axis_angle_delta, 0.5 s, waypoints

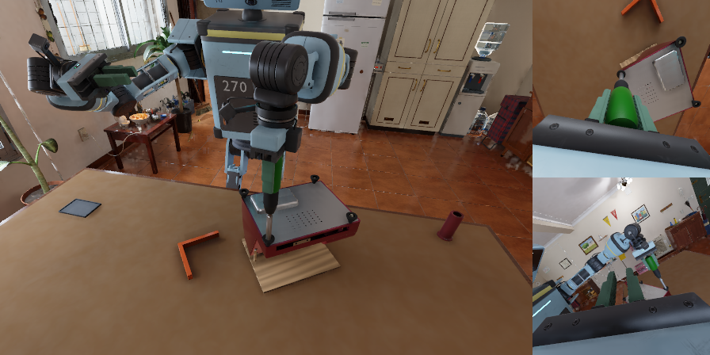R 549 -141 521, 2 99 10, 94 2 -34, 18. L 633 191 365, 1 0 -100, -99 17 -1, 37. Base. Camera 1050 252 649, -82 -15 -55, -20 98 3

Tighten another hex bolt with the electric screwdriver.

right position: 0.1 0.0 0.0; rotation: -0.77 0.60 -0.21 0.5
left position: 0.0 0.0 -0.6; rotation: 0.48 0.77 -0.42 0.3; gripper: 0.0
